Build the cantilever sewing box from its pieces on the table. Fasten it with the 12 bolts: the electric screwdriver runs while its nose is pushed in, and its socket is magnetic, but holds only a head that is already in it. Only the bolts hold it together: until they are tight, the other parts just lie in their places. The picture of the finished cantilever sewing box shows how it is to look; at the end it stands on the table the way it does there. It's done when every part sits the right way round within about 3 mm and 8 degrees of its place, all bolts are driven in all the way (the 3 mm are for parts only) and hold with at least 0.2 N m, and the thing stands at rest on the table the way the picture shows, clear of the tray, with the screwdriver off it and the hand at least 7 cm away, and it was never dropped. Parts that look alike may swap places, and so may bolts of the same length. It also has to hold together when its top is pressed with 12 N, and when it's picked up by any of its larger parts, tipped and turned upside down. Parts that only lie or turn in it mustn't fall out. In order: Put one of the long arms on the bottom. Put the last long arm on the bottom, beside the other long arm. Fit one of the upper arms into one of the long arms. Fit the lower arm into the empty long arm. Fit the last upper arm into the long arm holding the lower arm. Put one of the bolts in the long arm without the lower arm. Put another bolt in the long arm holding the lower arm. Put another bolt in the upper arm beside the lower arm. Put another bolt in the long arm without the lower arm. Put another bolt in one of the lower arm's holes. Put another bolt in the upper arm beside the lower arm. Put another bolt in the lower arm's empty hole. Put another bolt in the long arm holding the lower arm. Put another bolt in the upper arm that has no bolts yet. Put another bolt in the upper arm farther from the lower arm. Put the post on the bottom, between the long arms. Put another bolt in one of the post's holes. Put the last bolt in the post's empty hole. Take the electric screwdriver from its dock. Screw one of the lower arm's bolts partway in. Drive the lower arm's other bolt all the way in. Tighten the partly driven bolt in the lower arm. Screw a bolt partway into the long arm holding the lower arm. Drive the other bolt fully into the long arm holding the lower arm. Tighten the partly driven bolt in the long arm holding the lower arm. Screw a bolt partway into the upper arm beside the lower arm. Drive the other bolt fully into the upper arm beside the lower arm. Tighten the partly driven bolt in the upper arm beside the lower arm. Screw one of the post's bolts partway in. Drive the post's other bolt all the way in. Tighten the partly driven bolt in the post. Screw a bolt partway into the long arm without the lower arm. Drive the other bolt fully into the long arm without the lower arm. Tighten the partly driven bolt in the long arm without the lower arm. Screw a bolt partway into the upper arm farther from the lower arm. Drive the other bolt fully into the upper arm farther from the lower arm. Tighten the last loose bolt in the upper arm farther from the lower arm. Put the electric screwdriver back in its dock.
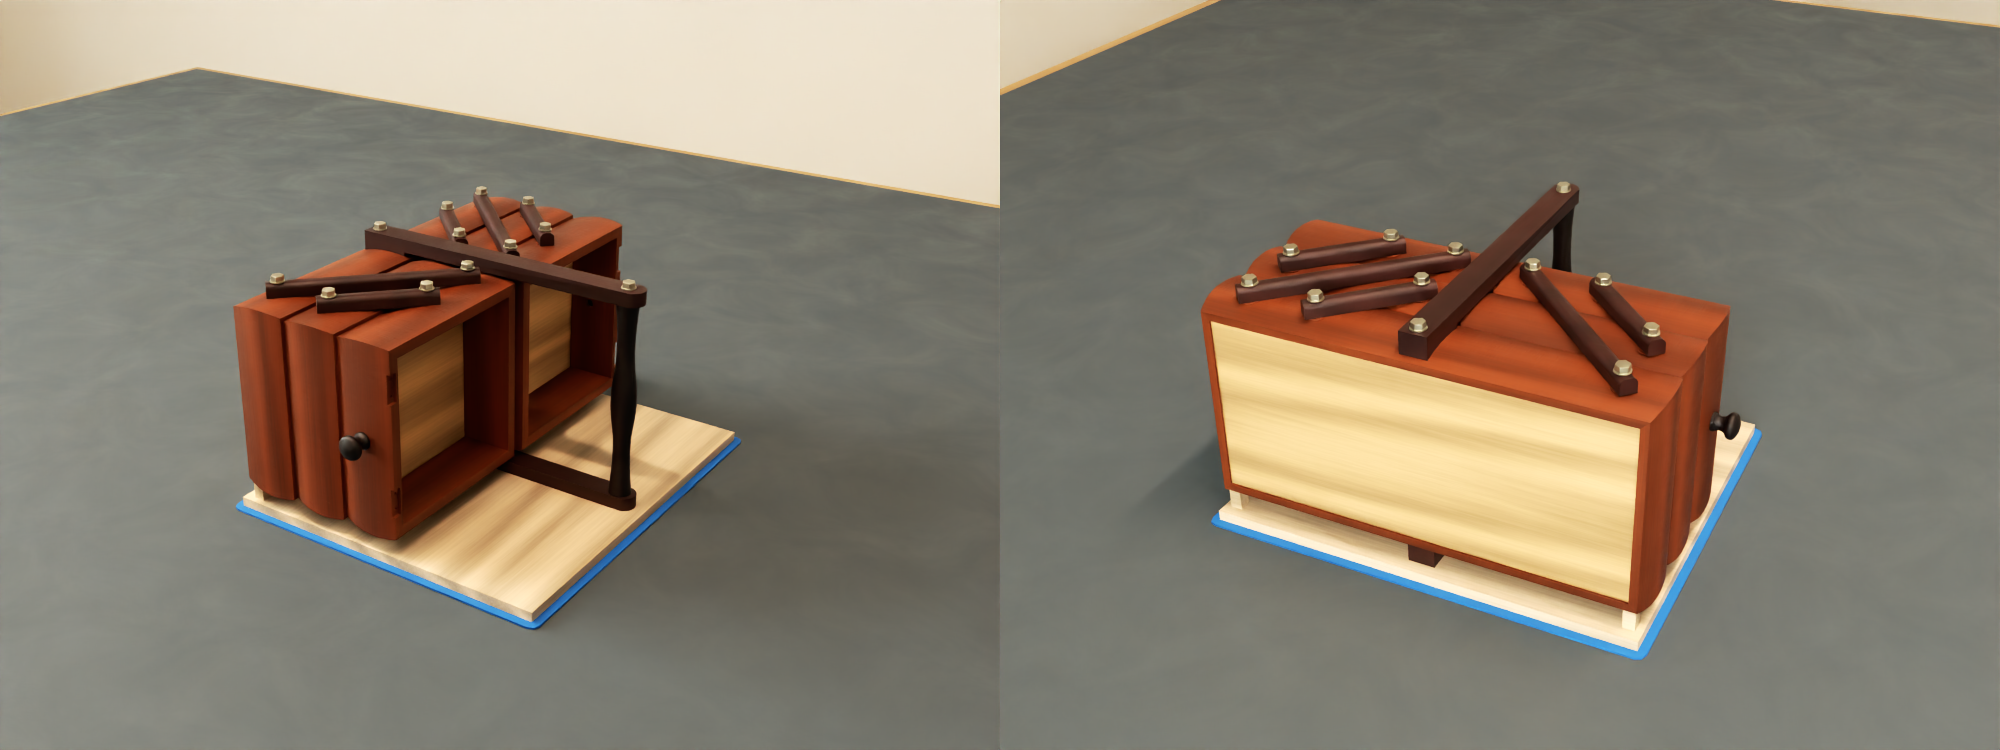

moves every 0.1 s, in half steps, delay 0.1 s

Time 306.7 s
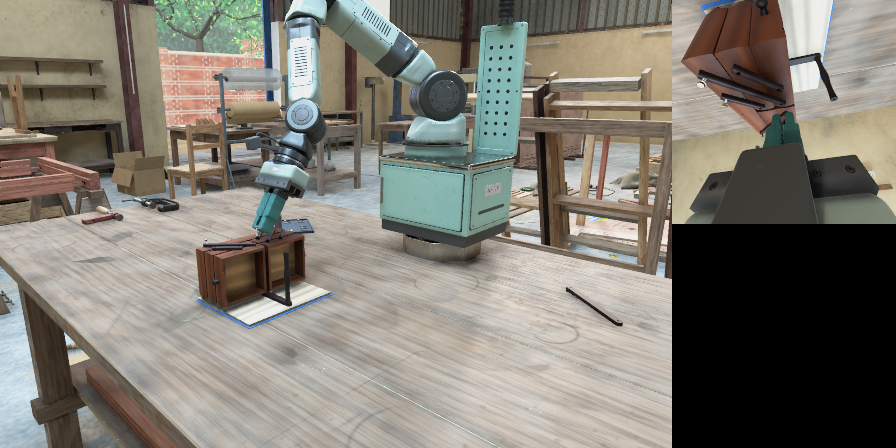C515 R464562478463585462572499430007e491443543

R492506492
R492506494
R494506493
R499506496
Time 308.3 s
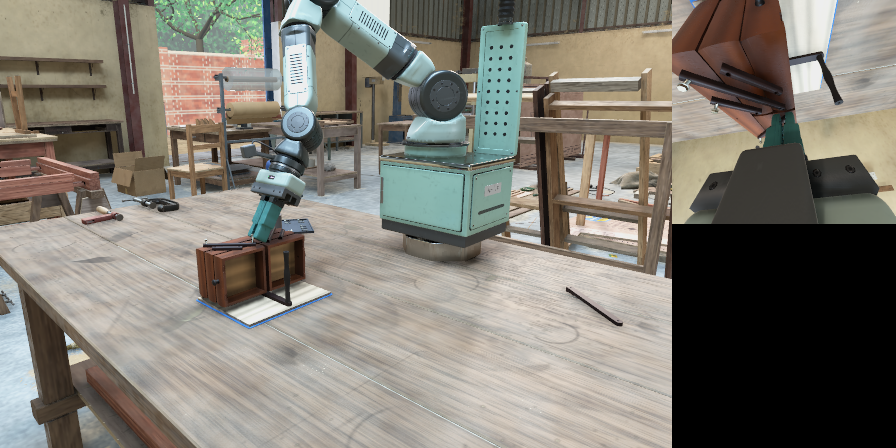C515 R462565476463585462572499430007e489447542

R500504500
hold
hold
hold
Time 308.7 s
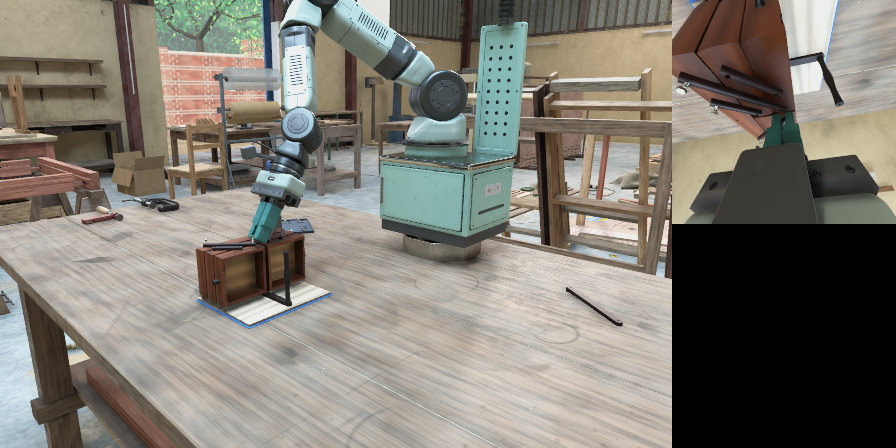C515 R462566476463585462572499430007e488447542

hold
hold
hold
hold
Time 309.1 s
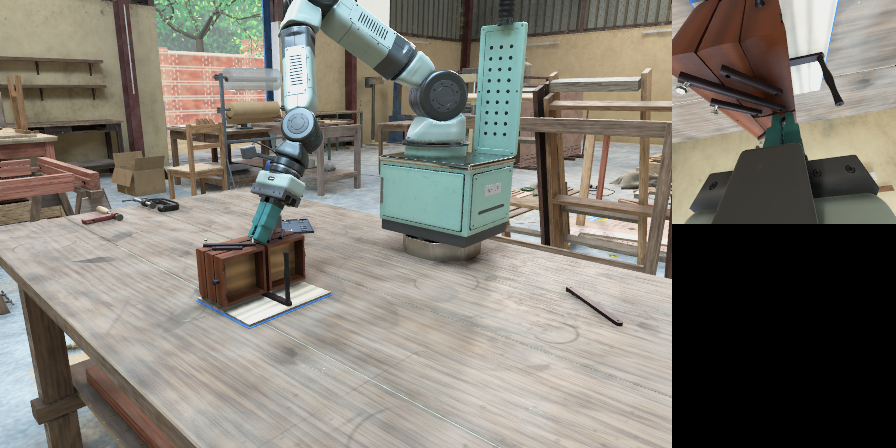C515 R462566476463585462572499430007e488447542

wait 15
R500500500500500500506
hold
hold
hold
hold
R500492500
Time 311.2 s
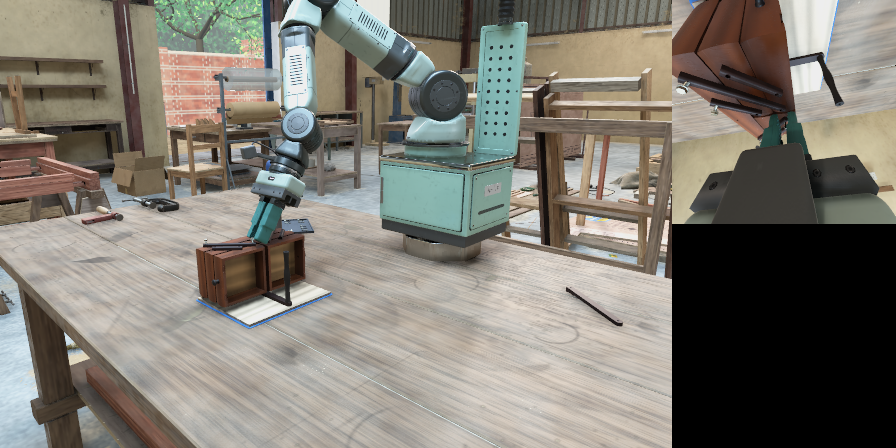C515 R462566476463585462572499430013e488447542

R498478500
R496458509501502498500
R494442520503502495500
R490432537504504493500
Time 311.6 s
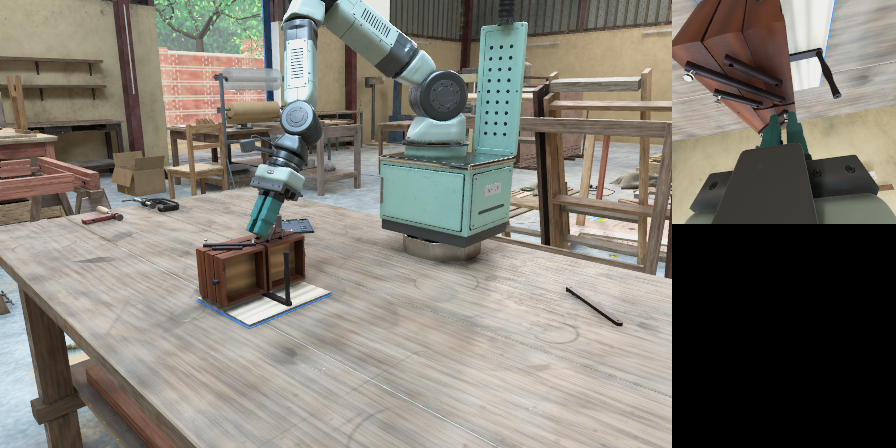C515 R462561477463585462571499430013e492443542

R487428557505508488500
R486428563505510486500
R486432561505510486500e604440452
R487434565507510486500
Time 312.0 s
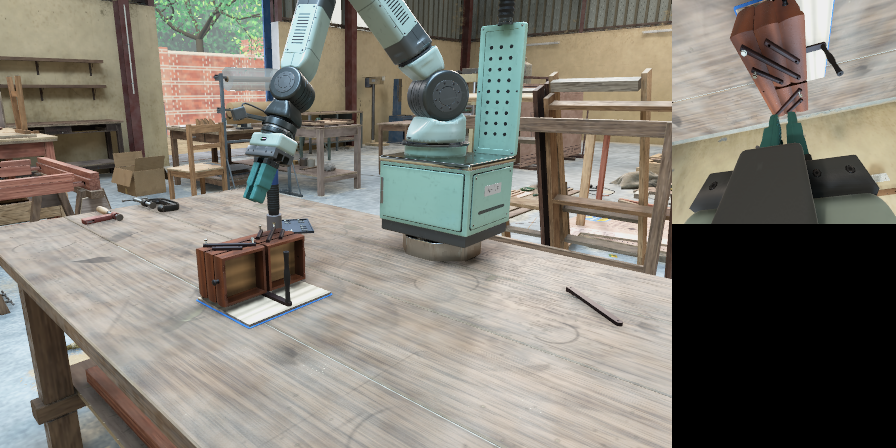C515 R459547487468589466567496426013e510427539

R490436579508512484500
R490436587508514482500
R490444595510514481500
R491452601511514479500
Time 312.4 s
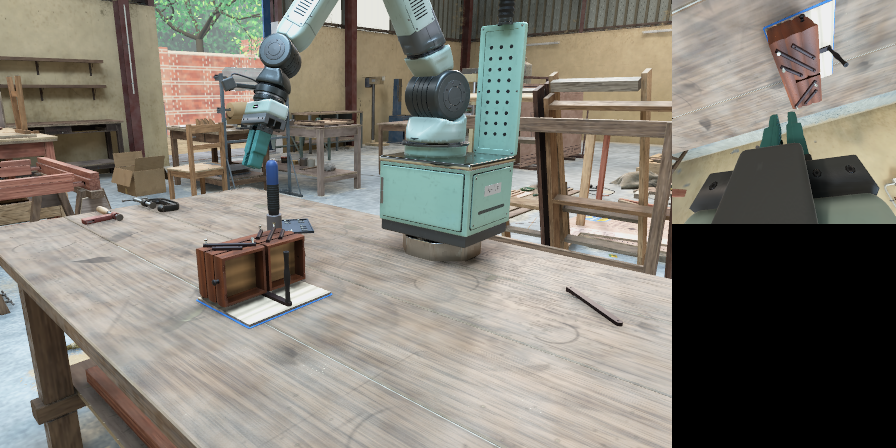C515 R457532502476593472561492421013e526419534

R494460604511516479500
R497470606511516479500e498496525
R501478613511516477500
R504488612511516477500
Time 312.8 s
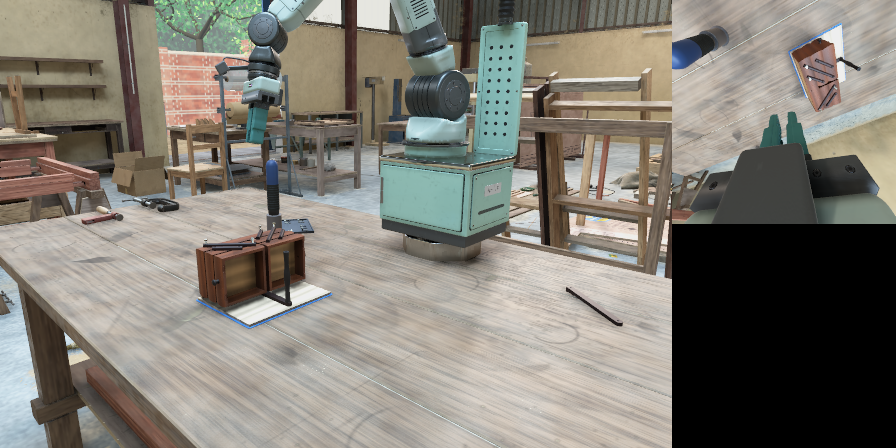C515 R456523523487597481550490414013e528417539

R510502611511518477500
R513514612512518474500
R516524607510516475500
R518534607511516477500
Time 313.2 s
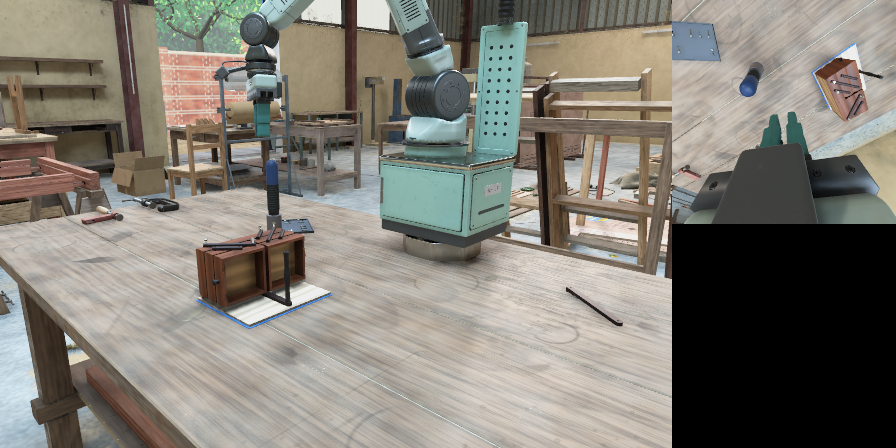C515 R458523547502599488537489408013e523418542

R520542598509514479500
R521552594509514479500
R524560589509514479500
R526566582510514481500
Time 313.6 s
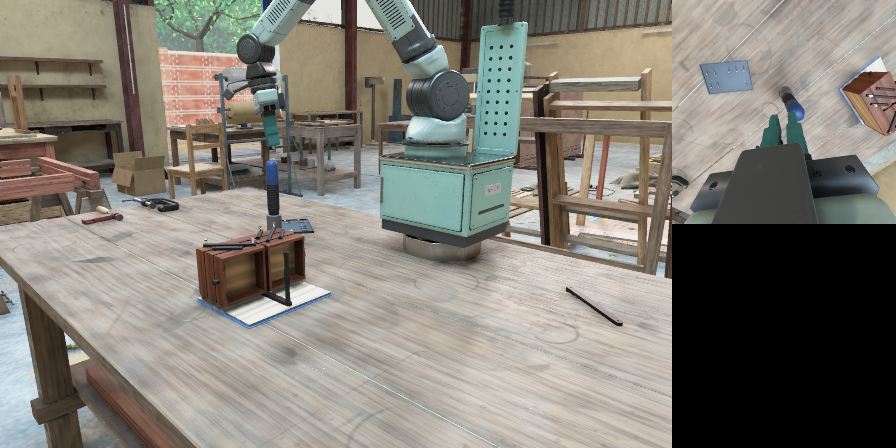C515 R462532568517598494525490404013e511425544

R528572582510514481500
R526574574508512484500
R528580572508512484500
R528582565506512484500
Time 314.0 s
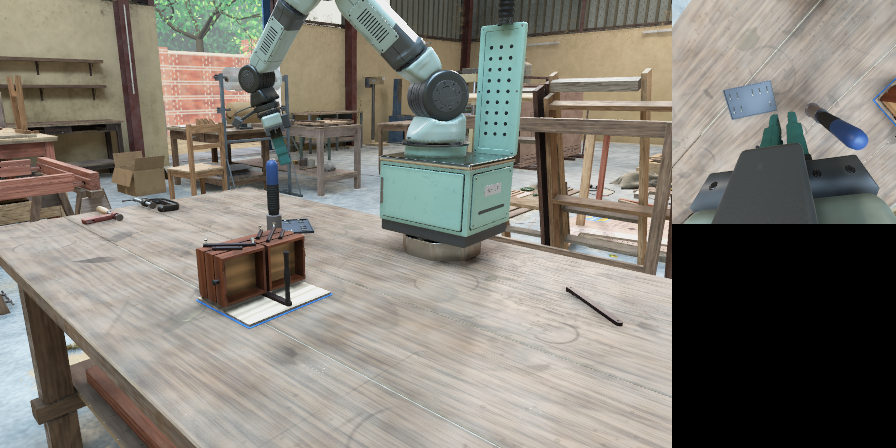C515 R467546585530595498514493401013e497436548

R524580558507510486500e444566534
R522576550507508488500
R521574544506508490500
R517566537504508491500
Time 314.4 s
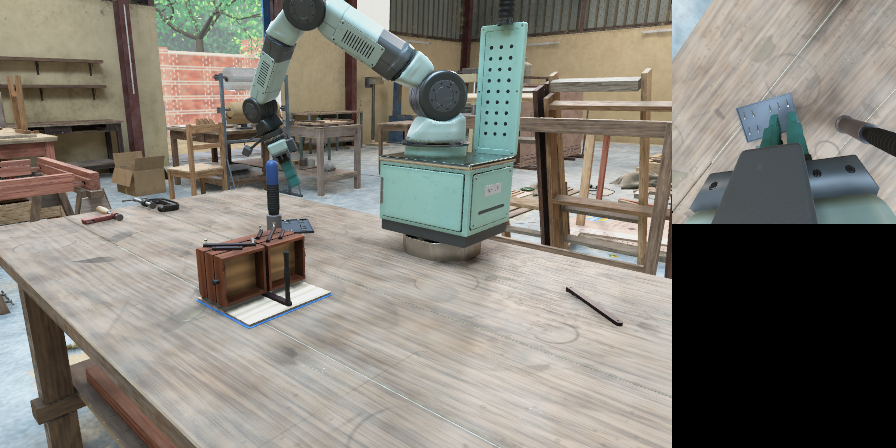C515 R473563598541591499506497400013e485450555

R514560532504506493500
R510552524503504495500
R508548517501502496500
R505544511501502498500
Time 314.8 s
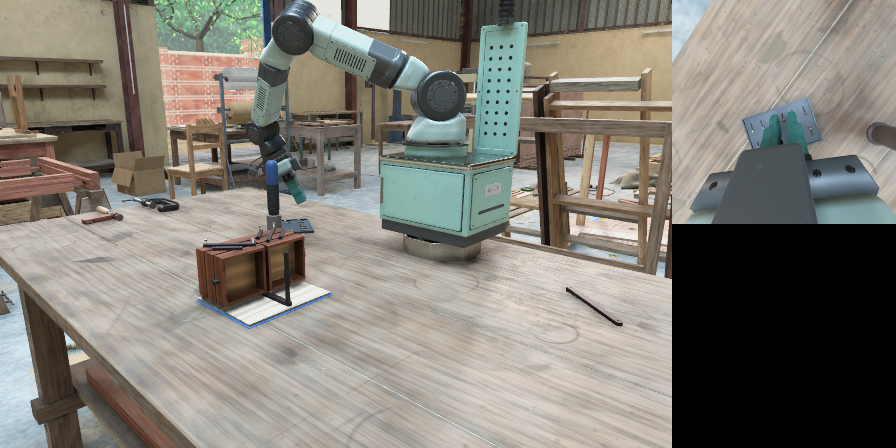C515 R476576604546589500501499400013e478462560

R501536506
R500530502
R500520500
R500512500
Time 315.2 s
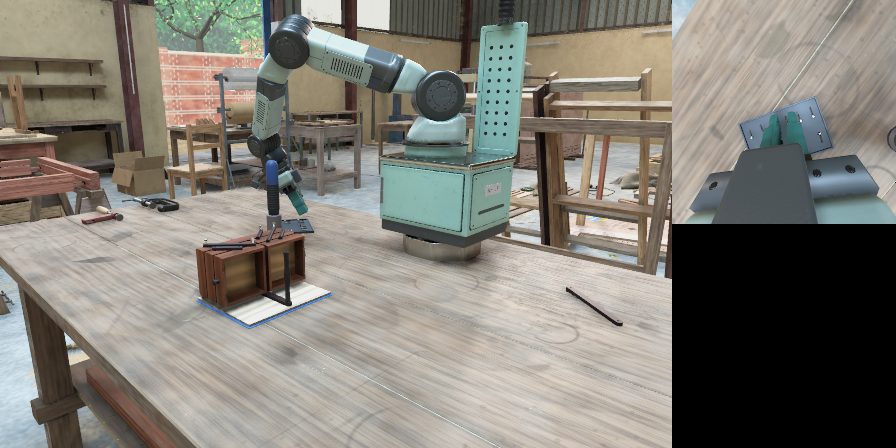C515 R477584606547588500500500400013e476469562

R500506500
hold
hold
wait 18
R500502500500500498500
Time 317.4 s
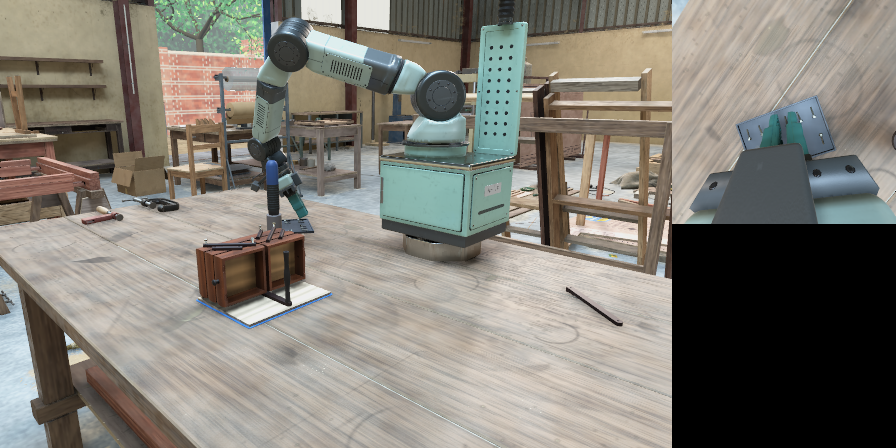C515 R477586606547588500500500400013e475470562

R500502500500498492500
R500504500501498485500
R500504500501496477500
R502506501501496471500
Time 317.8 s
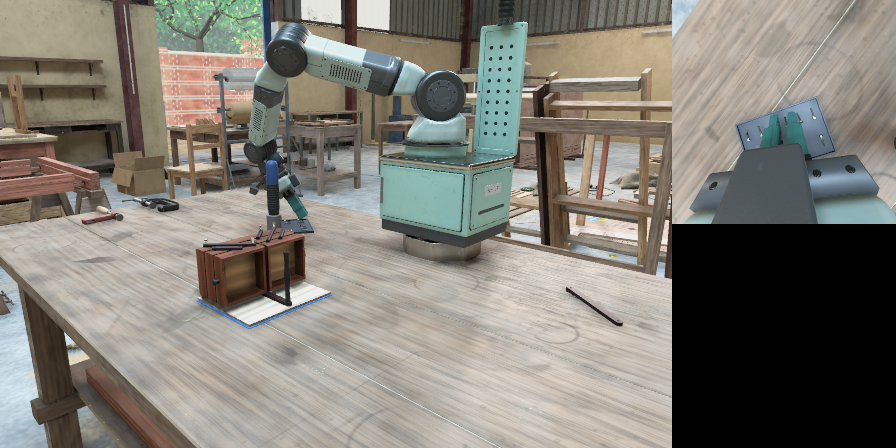C515 R477587606553585500501500400013e474473561

R500508500503496468500
R500508500501496471500
R500508500500496475500
R500508500501496479500
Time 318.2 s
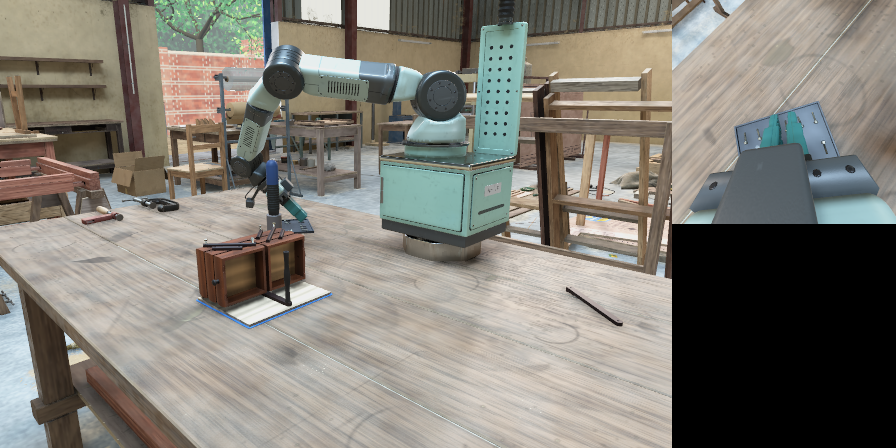C515 R477588606570572503505500400013e471486559

R500512500501498485500
R500516498500500490500
R500514500
R500510500
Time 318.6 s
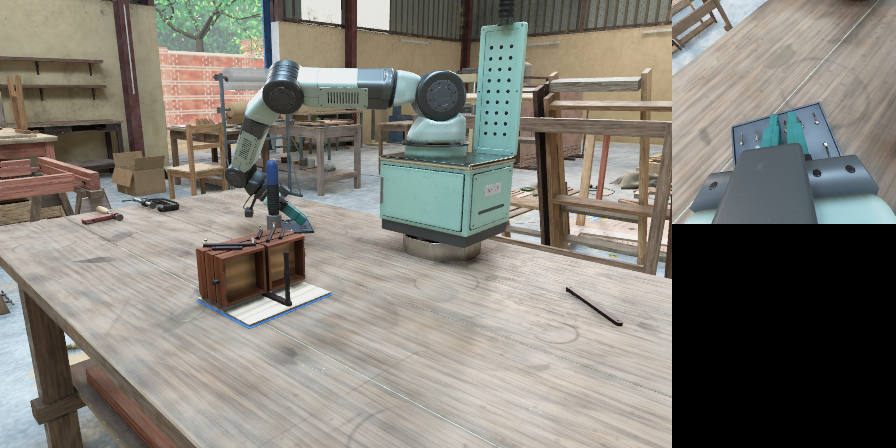C515 R477591606577564504506499400013e470494560

R500506500
R500506500
hold
hold
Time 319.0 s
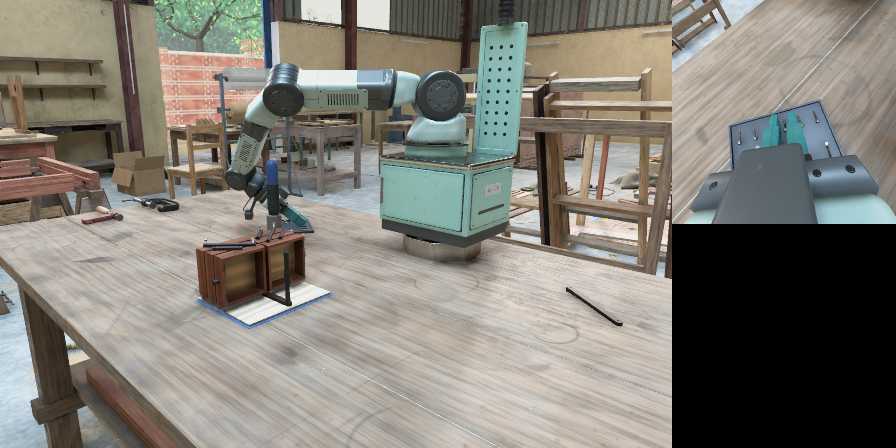C515 R477592606577564504506500400013e470496560

R500502500500498500496
hold
R500502500500500502500
R500502500500500502504
R500502500500500500504
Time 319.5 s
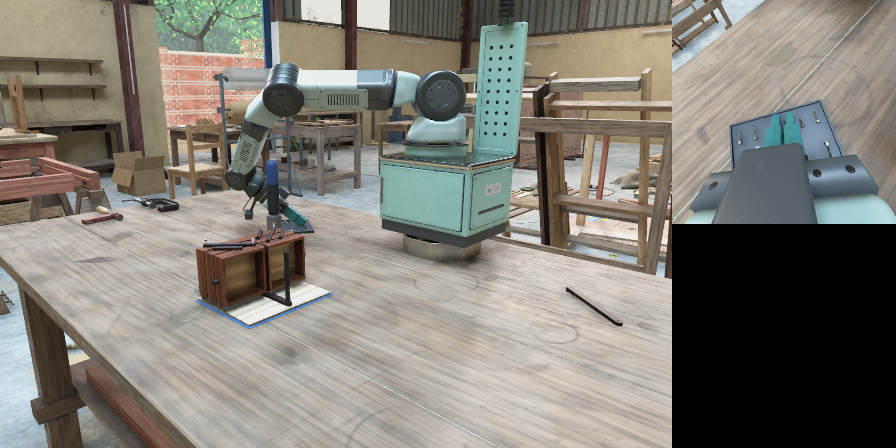C515 R477592606576564505506500400007e470496560

hold
hold
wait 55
R502494500
R502480500
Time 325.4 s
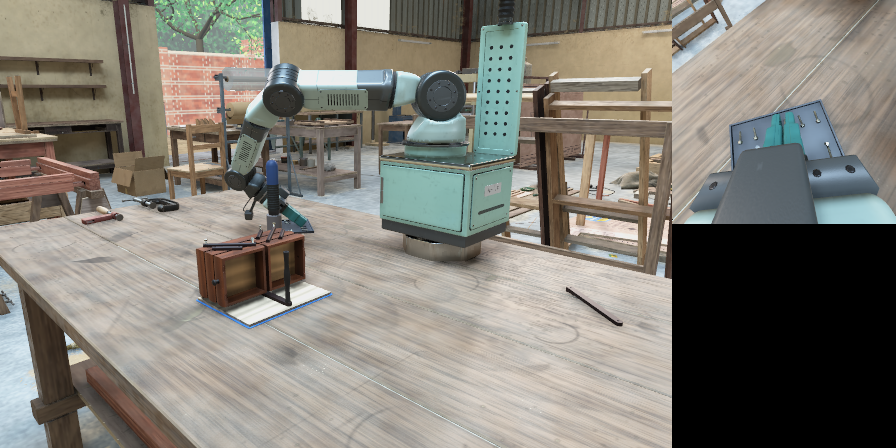C515 R477592606577564505506500400007e470496560

R501456496499500502500
R501434487495500505500e508430490
R500418475492498508500
R499406463488496511500
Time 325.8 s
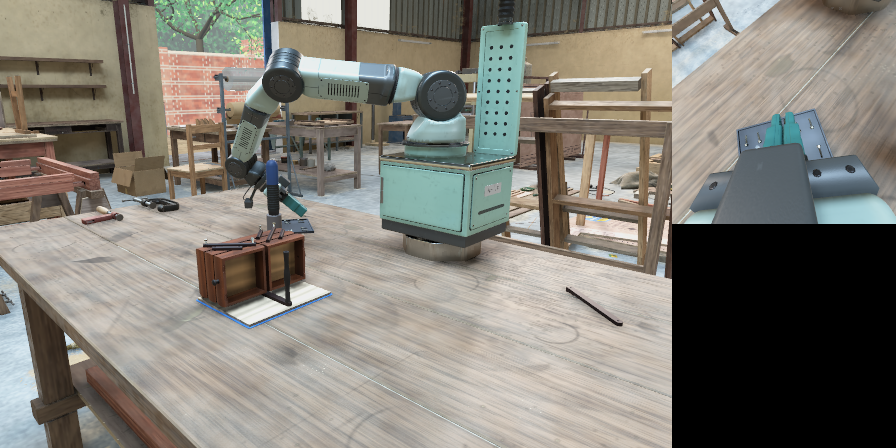C515 R477582604575566503506498400007e471488558

R499404453485496514500
R499402447483496516500
R501406444481496517500
R500406440481496517500e559390488
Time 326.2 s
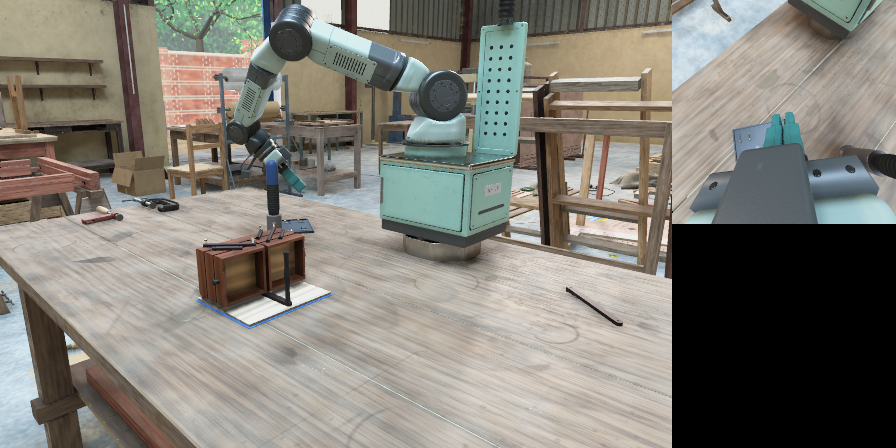C515 R477561594567575498511488401007e477464553

R499410436480496519500
R500414432480494521500
R499418428479492524500
R498420422480492527500
